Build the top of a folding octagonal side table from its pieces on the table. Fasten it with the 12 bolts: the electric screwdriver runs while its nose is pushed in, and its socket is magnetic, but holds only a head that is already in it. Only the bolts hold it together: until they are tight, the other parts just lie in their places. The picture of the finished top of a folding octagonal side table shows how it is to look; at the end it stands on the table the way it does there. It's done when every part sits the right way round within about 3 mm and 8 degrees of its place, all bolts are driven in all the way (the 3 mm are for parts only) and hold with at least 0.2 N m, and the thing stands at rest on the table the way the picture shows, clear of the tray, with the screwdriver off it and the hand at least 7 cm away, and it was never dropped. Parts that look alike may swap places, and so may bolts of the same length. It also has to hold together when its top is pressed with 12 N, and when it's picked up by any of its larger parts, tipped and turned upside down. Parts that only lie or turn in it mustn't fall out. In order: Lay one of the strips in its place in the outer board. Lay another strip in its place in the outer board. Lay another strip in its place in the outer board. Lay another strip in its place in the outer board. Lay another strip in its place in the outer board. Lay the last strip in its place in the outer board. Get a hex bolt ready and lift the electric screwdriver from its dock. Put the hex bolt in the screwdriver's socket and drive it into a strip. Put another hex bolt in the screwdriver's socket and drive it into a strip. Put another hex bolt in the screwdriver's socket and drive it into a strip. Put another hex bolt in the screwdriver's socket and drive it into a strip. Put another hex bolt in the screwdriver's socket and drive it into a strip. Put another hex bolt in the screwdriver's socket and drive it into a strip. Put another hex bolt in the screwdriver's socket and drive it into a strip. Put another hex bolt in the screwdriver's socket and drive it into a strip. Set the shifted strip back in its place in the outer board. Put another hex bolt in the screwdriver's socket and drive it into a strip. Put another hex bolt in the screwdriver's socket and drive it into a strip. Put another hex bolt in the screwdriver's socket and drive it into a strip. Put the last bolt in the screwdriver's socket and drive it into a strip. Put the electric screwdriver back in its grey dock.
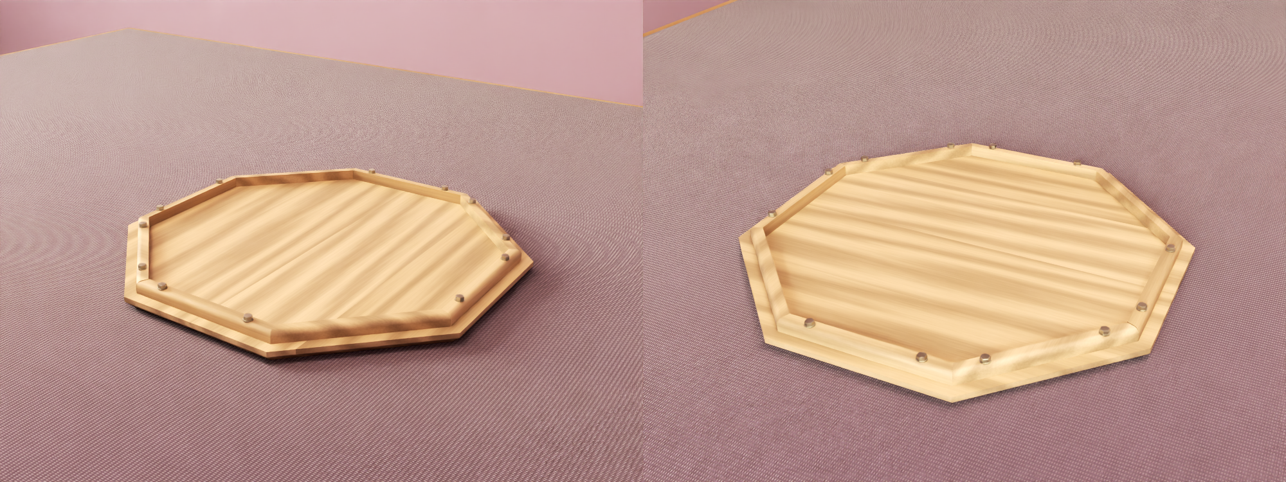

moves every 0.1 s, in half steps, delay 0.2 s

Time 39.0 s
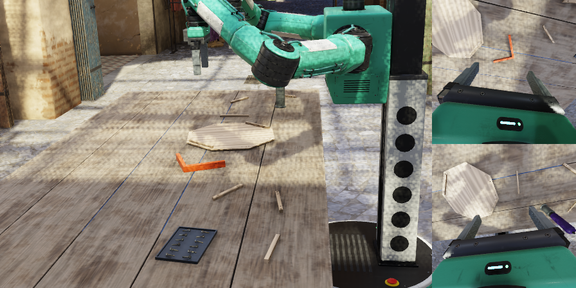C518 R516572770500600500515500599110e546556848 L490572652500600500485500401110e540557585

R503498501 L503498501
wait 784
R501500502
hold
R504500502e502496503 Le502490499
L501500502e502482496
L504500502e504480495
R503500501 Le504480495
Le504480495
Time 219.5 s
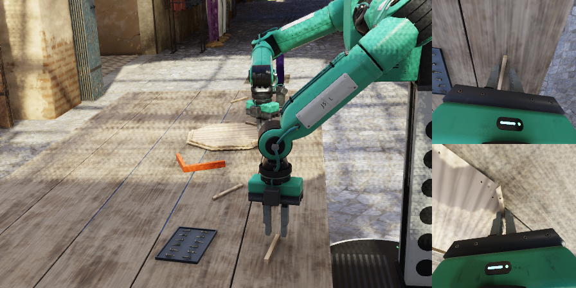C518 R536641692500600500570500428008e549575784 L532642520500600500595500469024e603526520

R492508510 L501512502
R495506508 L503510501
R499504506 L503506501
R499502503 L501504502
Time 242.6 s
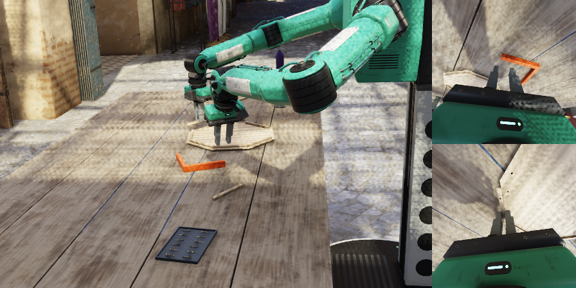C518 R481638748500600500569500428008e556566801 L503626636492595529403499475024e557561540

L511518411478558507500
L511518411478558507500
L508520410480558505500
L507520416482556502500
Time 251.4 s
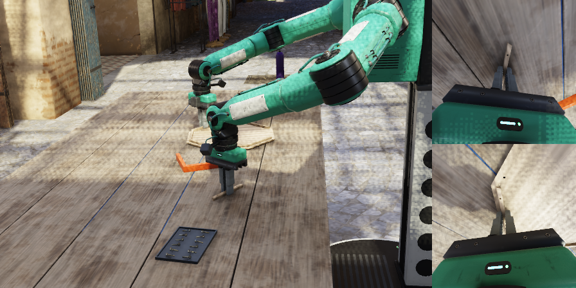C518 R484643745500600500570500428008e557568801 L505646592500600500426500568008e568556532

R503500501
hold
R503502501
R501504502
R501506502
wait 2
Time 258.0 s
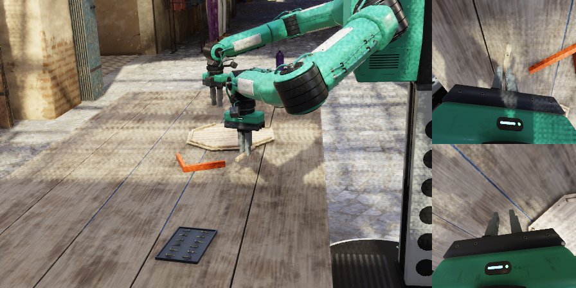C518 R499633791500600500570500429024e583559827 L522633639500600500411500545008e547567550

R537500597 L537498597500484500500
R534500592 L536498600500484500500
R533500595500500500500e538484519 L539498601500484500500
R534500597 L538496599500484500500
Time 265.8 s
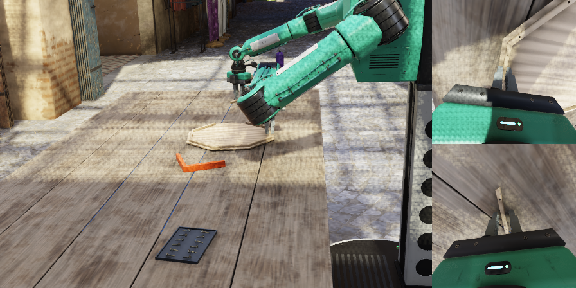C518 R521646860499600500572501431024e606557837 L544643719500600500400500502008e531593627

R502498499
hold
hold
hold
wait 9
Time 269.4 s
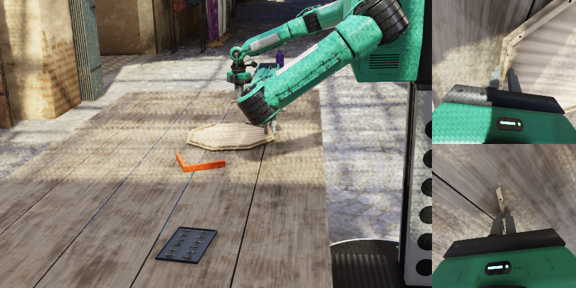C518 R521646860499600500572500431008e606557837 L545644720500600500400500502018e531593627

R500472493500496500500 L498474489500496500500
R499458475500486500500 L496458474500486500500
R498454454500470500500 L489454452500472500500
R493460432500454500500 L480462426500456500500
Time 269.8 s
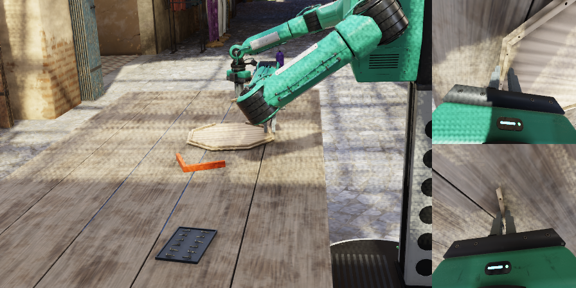C518 R521643860500600500573500432008e607556838 L544641719500600500400500501018e530592627

R489472415500444500500 L472472406500444500500
R489478410500438500500 L469484397500438500500e508504403
R489484410499438498500e485496498 L468490395500438500500
R490490408499438498500 L467492398500438500500
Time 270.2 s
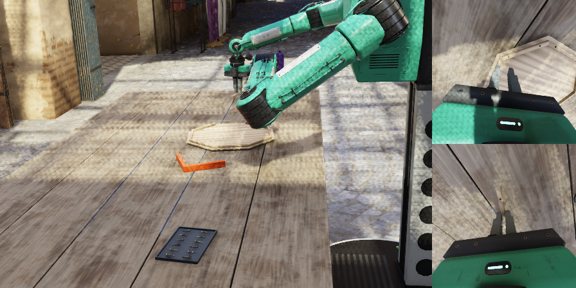C518 R519636846499600500591501458008e609553839 L540633704500600500405500470018e530592613

R490492405500438500500 L466494396499438498500
R490494405500438500500 L466498396499438498500
R491496402499438498500 L467502398498438501492
R494498403500438500500 L468504400498438501500
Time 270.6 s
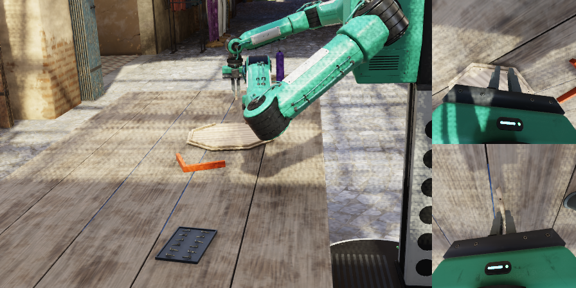C518 R517633824500600500599500510008e605553838 L532631679500600500433500426018e537593585

R496498406498438501500 L471502400500438500500e547482412
R495500409500438500500 L473502399500438500500
R491502406500438500500 L470500399500438500500
R490504405499438498500 L467498401500438500500
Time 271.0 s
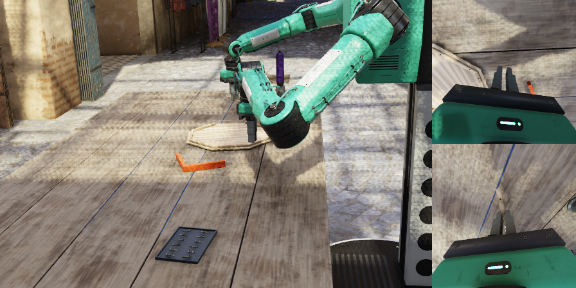C518 R515633803500600500584500555008e598554835 L525632657500600500475500403009e548590565

R491500402499438498500 L465496402498436501500
R493500401500438500500 L468500400498436501500
R494500407498440501500 L468502400500438500500
R492504415498446501500 L469504401500438500500
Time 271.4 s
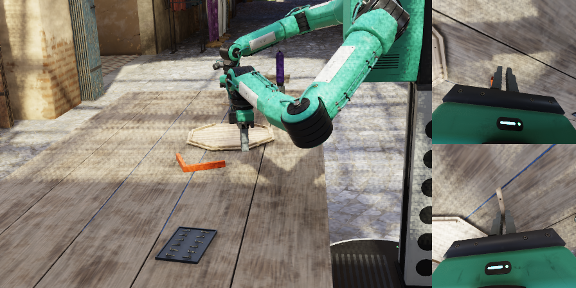C518 R513634782501600500549500587008e588558830 L518632636500600500522500403009e559585550

R491510425500452500500 L468502402500438500500
R492514441500460500500e456508471 L465498402500438500500e535462457
R494516459498472501500 L464496400498438501500
R496516479498486501500 L467496401498438501500
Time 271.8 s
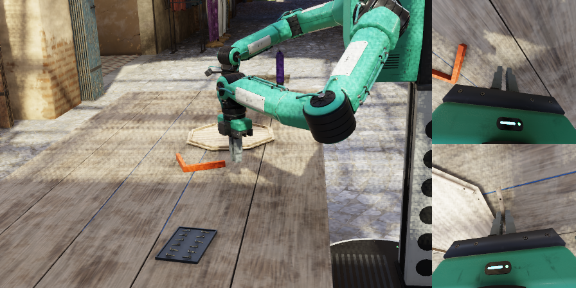C518 R511636765500600500512500599008e578560824 L510633614501600500564500424009e568577539

R500512493500494500500 L472498402498438501500
R502506499 L472500402500438500500
L469498404501438502500
L470498406498438501500
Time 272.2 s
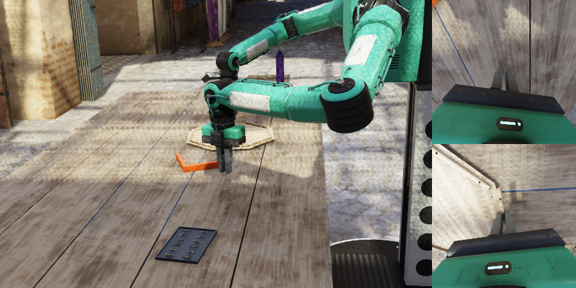C518 R510639760500600500501500600008e576561822 L503633592500600500592499462009e576570532

L470498406498438501500
L468500402498438501500
L467500401500438500500
L467496398500438500500e498490497
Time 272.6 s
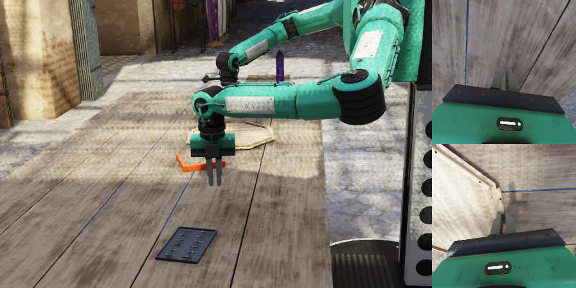C518 R510639760500600500501500600008e576561822 L496633571500600500600500508009e579566530

L467496398498438501500
L464496397498438501500
L466502396498438501500
L469506397498438501500
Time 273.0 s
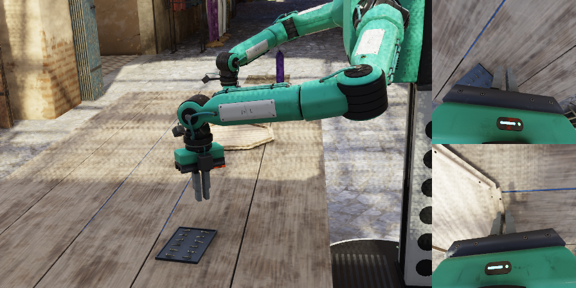C518 R510639760500600500502500600008e576562822 L489633551501600500588499548009e579565529

L473508399498438501500
L476508409498444501500
L478510422498452501500
L483514442498462501500
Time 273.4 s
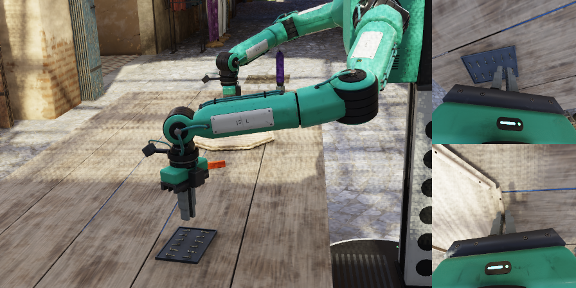C518 R510639760500600500502500600008e576562822 L482634528501600501556499583009e575567532

L488518462498472501500
L493518481498486501500
L497512495498496501500
L501504502
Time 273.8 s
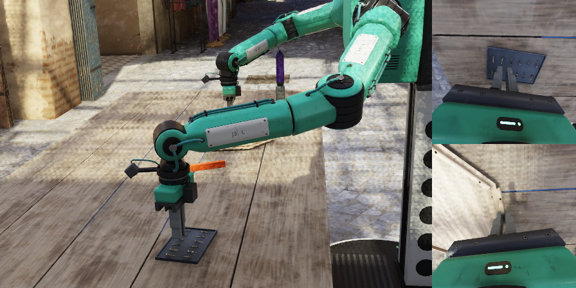C518 R510639760500600500502500600008e576562822 L478638514500600501527499596009e568571537

hold
hold
hold
hold
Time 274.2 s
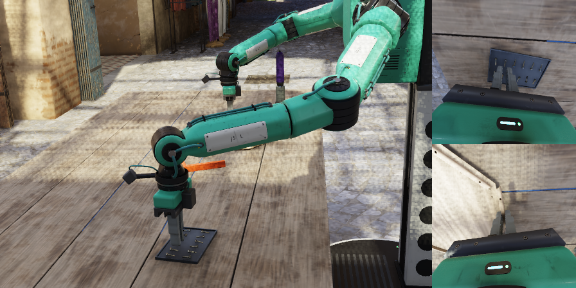C518 R510639760500600500502500600008e576562822 L478640514500600500527500596009e567572537

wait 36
R502502496 L501502502
R501506490501500502500 L499508503500502500500
R500508486 L498512504
R499508484 L499512503
R500508486 L501510502
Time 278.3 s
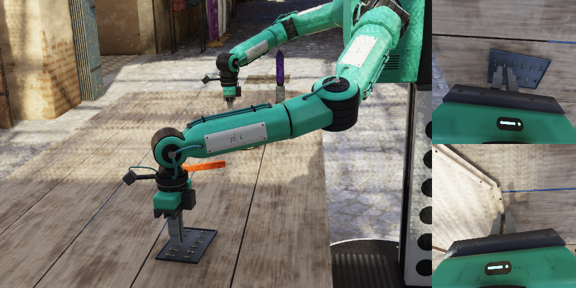C518 R510640759500600500502500600008e575562821 L477641514500600501528499596009e566573538

R503508489 L503508501
R501506494 L503506501
R502504499 L503504501
R503504501 L501502502
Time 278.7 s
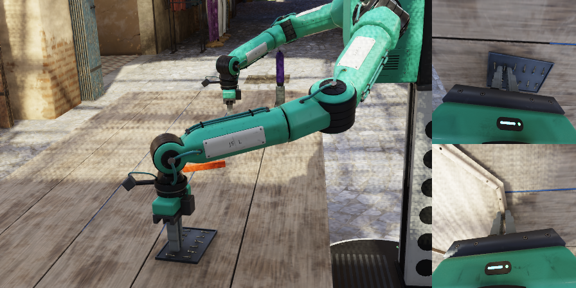C518 R510642756500600500501500600008e573564820 L477644514500600500528500596009e566574539

R503504501 L502502503
R503504501
R501504502 L502500503
R501504502 L502500503
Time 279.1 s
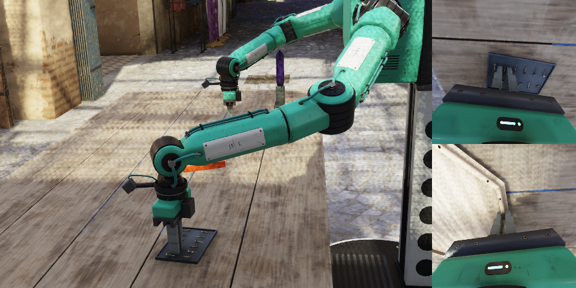C518 R510643756500600500502500600008e573564820 L477645514500600500528500596009e566574539

R502504503 L502502503
hold
hold
hold
hold
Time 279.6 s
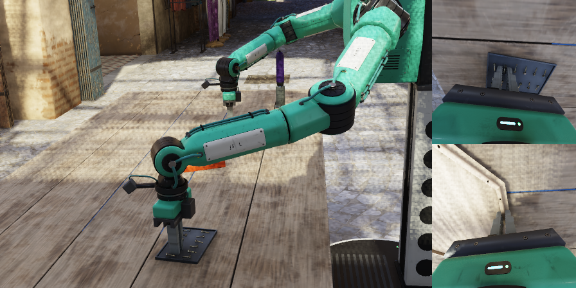C518 R510643755500600500502500600008e573564819 L477646514500600500528500596009e565574539

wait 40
R502504503501498502514 L502502503500500500490
R502504503501498502510
R501502502500500500500
hold
R503500501500500500536
R503494501
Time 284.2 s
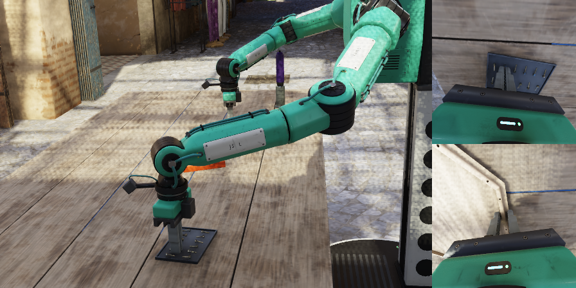C518 R510644756500600500501500600018e573564819 L477646514500600500528500596002e565574539

R503486501
R506466506 L501502502
R513448513501502502500
R525436529501506502500
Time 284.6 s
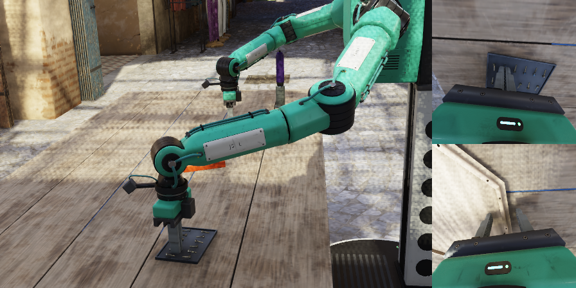C518 R510642756500600500501500600054e574563820 L477646514500600500528500596002e565574539

R537432545500510500500
R545432557499512498500
R546436563499512498500
R549442564500512500500
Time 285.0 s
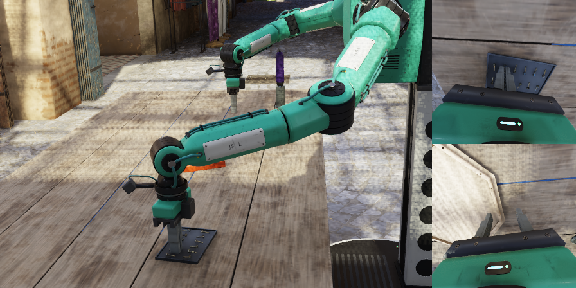C518 R515630762499600501505500600054e580558826 L477646514500600500528500596002e565574539

R551446563500514500500
R551446563500514500500e571464531
R551448563500514500500
R554448561501512497500
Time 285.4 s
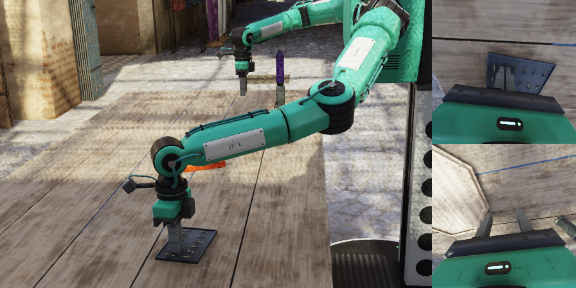C518 R526616777499600500516500599054e600548837 L477646514500600500528500596002e565574539

R557446561501512497500
R557446566500514500500
R557446568500514500500
R556448567499514498500
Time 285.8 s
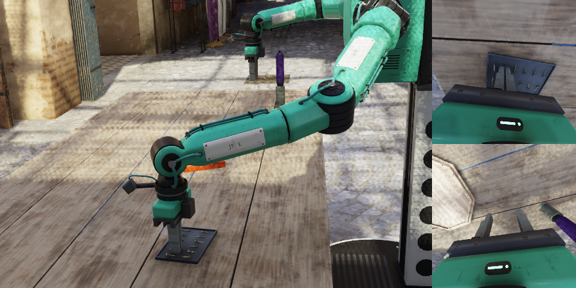C518 R538604790500600500526500597054e618542842 L477646514500600500528500596002e565574539

R554448568499514498500
R554448568500514500500
R555448565502514499500
R551452560502512499500
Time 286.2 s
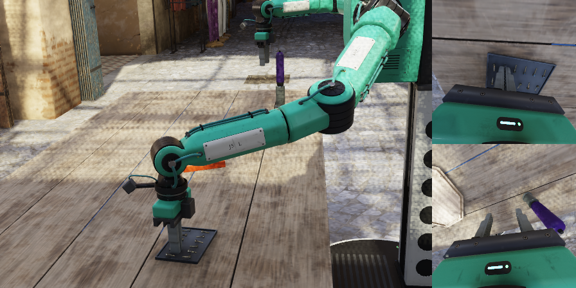C518 R550593805500600500536501593054e637538843 L477646514500600500528500596002e565574539

R549458557500512500500
R542466549500510500500
R536476539500508500500
R523488526500506500500
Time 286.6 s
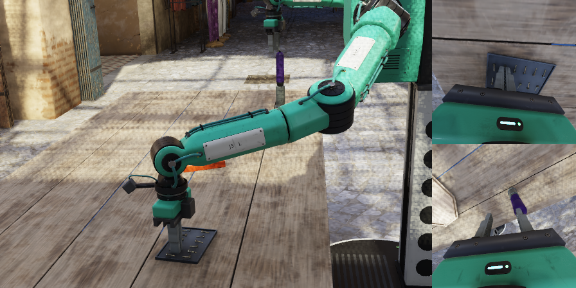C518 R561583818499600500545500589054e652536841 L477646514500600500528500596002e565574540

R515496517
R507500507502502499500
R504500502
hold
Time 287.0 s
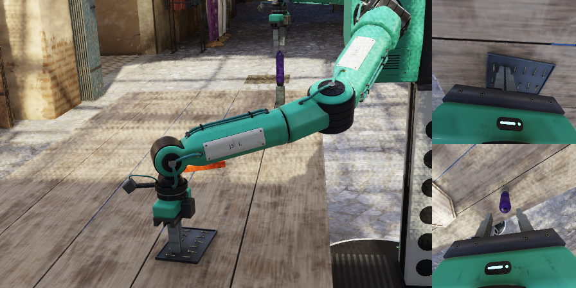C518 R565581824499600500548501588054e656535840 L477646514500600500528500596002e565574540

hold
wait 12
R502502499
R502508499
R502520499
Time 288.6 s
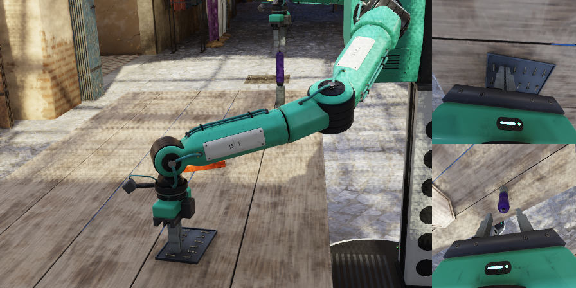C518 R565581824500600500548500588054e656535840 L477646514500600500528500596002e565574540

R502532499
R501544497
R501556497
R501560497
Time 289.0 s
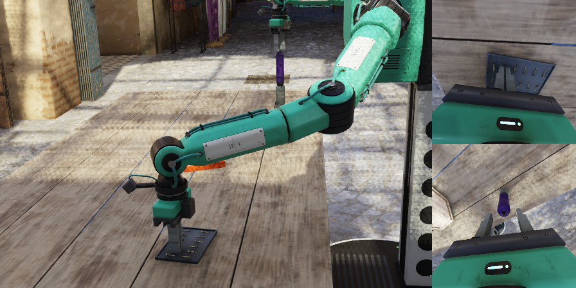C518 R565587824500600500548500588054e656535840 L477646514500600500528500596002e565574540

R501556497
R502548499
R503540501
R503528501
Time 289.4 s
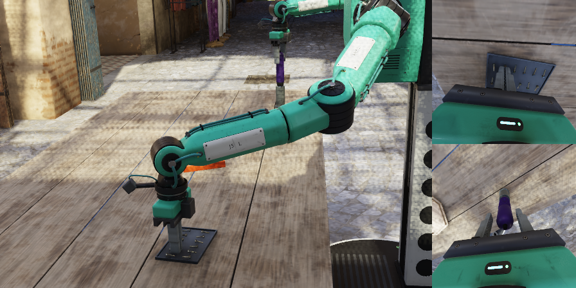C518 R565601823500600500548500588054e655535840 L477646514500600500528500596002e565574540

R502516499
R502506499
hold
hold
